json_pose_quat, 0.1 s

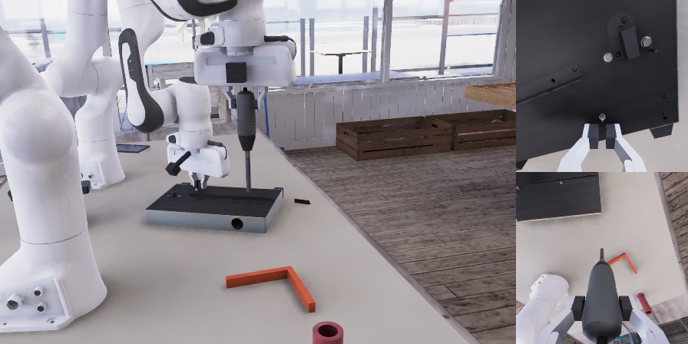R 430 -270 327, 0 0 -100, 85 -53 0, 38. L 352 58 58, 0 0 -100, -66 75 0, 8. Camera 260 -1189 486, 19 93 -31, 98 -21 -4
{"right": {"position": [0.430, -0.270, 0.327], "rotation": [0.000, -0.875, -0.484, 0.000], "gripper": 0.038}, "left": {"position": [0.352, 0.058, 0.058], "rotation": [0.001, 0.353, -0.936, -0.001], "gripper": 0.008}}

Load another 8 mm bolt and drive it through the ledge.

{"right": {"position": [0.430, -0.270, 0.328], "gripper": 0.000}, "left": {"position": [0.352, 0.058, 0.055], "rotation": [0.001, 0.352, -0.936, 0.000], "gripper": 0.009}}
